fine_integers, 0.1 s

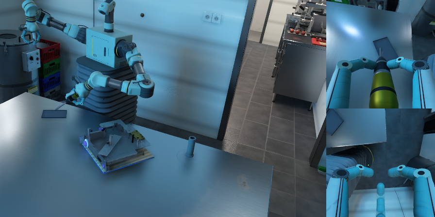R 356 -370 348, 0 0 -100, -34 -94 0, 36, tips 0 -26 133, 23 13 133, -22 13 133. L 451 118 149, 28 -66 -69, -62 -68 40, 28, tips 0 24 132, 17 -8 132, -20 -11 133. Base. Camera 1564 1497 1025, -75 -48 -46, -58 80 11
35587,-36994,34790,-30919,5425,80,3594,0,-2597,13265,2270,1331,13273,-2208,1302,13257,45066,11771,14924,23363,-7036,6661,2799,0,2372,13208,1738,-821,13235,-2039,-1072,13274,0,0,0

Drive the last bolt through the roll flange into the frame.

35571,-36981,34798,-30924,5425,77,3602,0,-2591,13269,2342,1365,13273,-2227,1319,13270,46171,17769,17405,24483,-6566,5632,1346,0,490,11826,40,182,11938,301,584,11078,0,19,2
